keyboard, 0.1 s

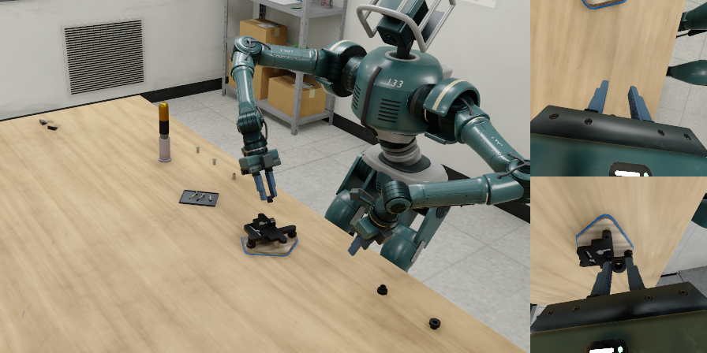R 60 834 1430, 31 87 -39, 78 0 62, 25. L 295 858 1225, -24 92 31, 78 0 62, 36. Base. Camera 948, 3 48 88, 100 -6 0

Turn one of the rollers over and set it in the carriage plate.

R> a2 f3 s1 i4 j2 x6 L> d11 f5 s12 k3 l2 z4
